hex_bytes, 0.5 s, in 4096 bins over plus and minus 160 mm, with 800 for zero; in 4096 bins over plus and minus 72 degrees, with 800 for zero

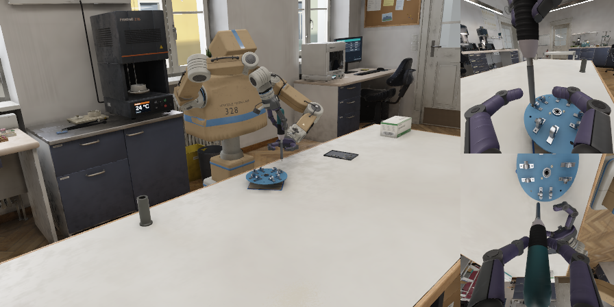R 188 393 1545, 35 92 18, -48 1 88, 24, tips 0 -19 145, 0 21 146. L 185 502 1563, -36 -1 -93, -93 0 36, 44, tips 0 31 131, 0 -29 131. Base. Camera 643, -2 31 95, 100 7 0

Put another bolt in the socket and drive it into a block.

B4A71477783E7FA8C1ED88008008008008008008EF915AAF79E8087FDA818007F77F1800800800800800800
